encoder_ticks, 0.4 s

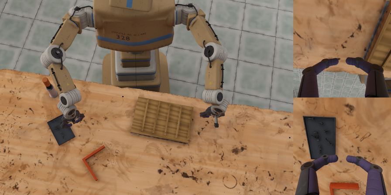R joints 115 24 -129 65 -70 27 12, 515 -339 54, 3 -4 -100, -47 88 -5, 18, tips 0 -18 130, 0 17 131. L joints 114 19 -144 49 -69 46 -154, 510 382 63, -7 1 -100, -3 -100 0, 17, tips 0 17 130, 0 -16 130. Torso joints 367. Base. Camera 1046 -23 1742, -36 4 -93, 5 100 2
3352,2316,575,2785,1256,2350,2182,18,0,-18,130,0,17,131,3344,2265,413,2604,1263,2567,297,17,0,17,130,0,-16,130,367,0,0,2048

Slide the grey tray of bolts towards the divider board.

3349,2308,556,2742,1258,2369,2148,19,0,-18,130,0,18,130,3344,2265,413,2604,1262,2567,297,17,0,17,130,0,-16,130,367,0,0,2048
